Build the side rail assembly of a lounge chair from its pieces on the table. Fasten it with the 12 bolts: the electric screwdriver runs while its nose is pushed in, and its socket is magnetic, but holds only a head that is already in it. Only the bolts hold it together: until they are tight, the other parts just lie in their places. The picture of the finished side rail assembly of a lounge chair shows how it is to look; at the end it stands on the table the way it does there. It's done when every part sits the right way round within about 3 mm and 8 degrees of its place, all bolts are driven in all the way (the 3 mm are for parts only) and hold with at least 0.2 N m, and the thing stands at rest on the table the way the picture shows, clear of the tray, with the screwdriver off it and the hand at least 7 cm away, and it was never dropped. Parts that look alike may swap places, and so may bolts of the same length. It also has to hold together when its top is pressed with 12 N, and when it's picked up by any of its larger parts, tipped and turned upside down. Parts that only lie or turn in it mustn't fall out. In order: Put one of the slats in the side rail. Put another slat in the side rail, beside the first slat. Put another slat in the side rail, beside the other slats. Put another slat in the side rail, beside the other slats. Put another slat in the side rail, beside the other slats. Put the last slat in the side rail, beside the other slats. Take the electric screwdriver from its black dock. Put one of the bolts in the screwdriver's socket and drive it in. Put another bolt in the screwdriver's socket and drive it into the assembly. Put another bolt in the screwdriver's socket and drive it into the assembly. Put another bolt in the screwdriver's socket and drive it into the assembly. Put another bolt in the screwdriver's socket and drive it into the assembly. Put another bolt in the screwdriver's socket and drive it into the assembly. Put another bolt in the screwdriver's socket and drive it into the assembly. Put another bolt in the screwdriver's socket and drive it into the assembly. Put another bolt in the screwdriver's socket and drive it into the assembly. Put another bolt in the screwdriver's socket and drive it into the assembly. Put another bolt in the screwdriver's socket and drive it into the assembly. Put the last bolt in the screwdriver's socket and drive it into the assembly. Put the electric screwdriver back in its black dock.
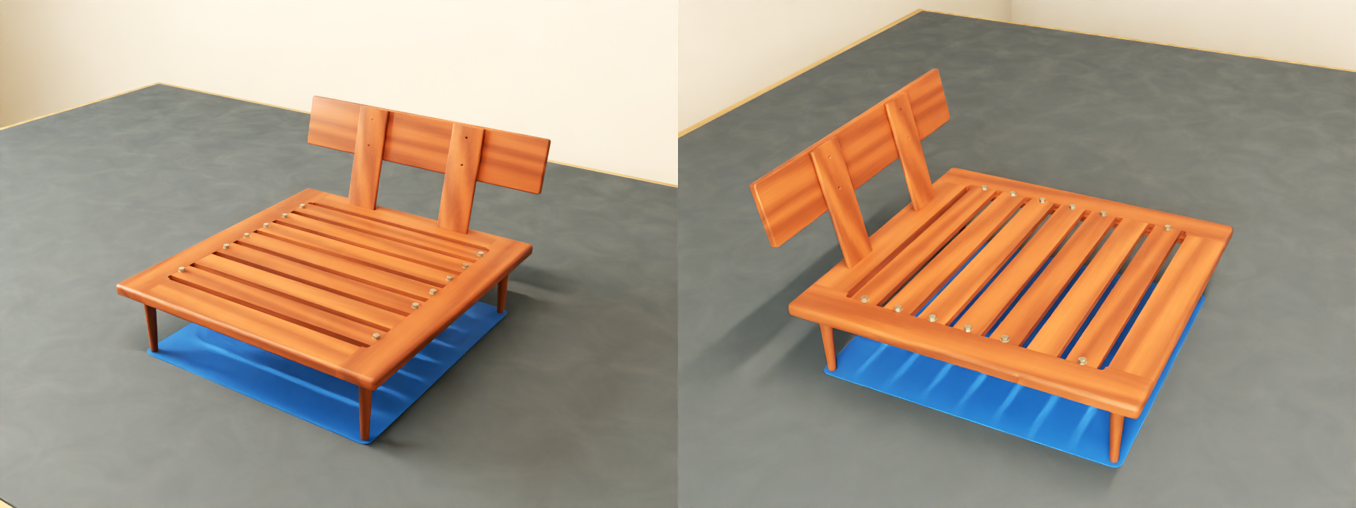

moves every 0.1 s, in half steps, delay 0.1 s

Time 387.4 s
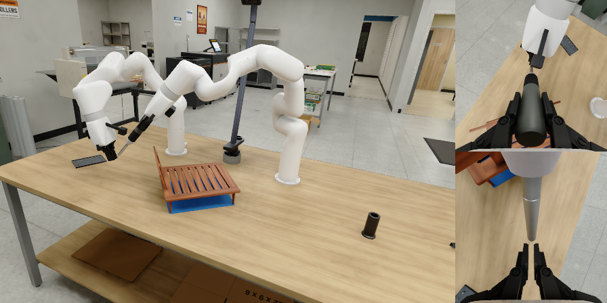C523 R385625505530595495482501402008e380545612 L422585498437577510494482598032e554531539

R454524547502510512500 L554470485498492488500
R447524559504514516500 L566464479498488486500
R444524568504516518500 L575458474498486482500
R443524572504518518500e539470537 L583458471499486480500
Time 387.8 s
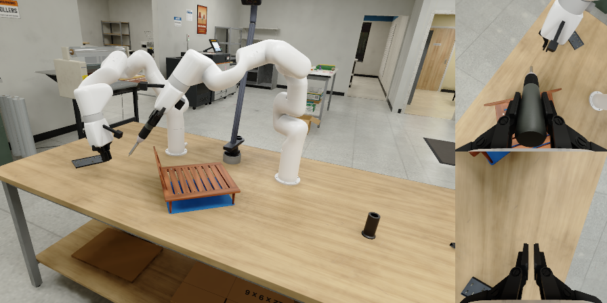C523 R374630515521598495474501403008e383542619 L434579494444583504486485598032e561528543

R438528579507518519500 L589456470501484478500
R436528583509518519500 L587456470501482478500
R437528587509518519500 L581464473501482478500
R435526589509520519500 L570480477501484476500
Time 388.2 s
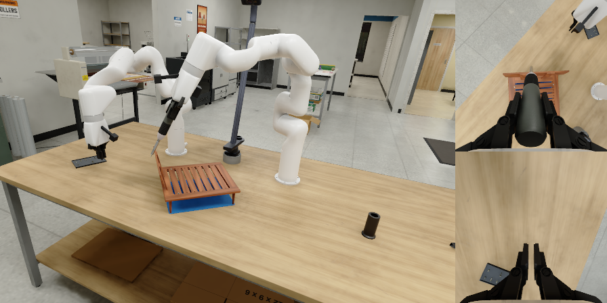C523 R361636532507600498462501408008e391536627 L453570488458591498472489595032e568526546

R439522585509518519500 L556498478503484475500
R437522585511518521500 L541522478504482473500
R440522581513518519500 L525542478505480475500
R436524581513518519500 L508564483505482475500
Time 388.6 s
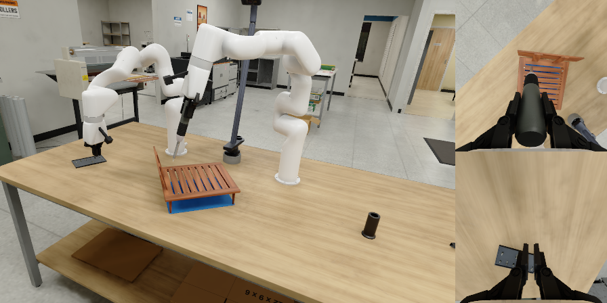C523 R347641551492600505449500414008e399532630 L465569483476597495458494591032e568526545

R434524581512518517500 L496574484505484477500
R440522577512518517500 L492574489506486481500
R439522575512518517500e493502493 L493568491504488485500
R446526566510514515500 L493554495503492490500
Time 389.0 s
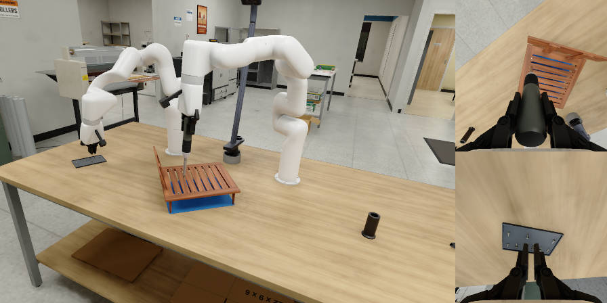C523 R333646569481597516437501422008e401531628 L466584480493600498446498584032e559529539

R457528554510512511500 L494540499503496494500
R467530543507510509500 L496526501501498496500
R478528529505506507500 L500518502
R488526518504504503500 L501510504
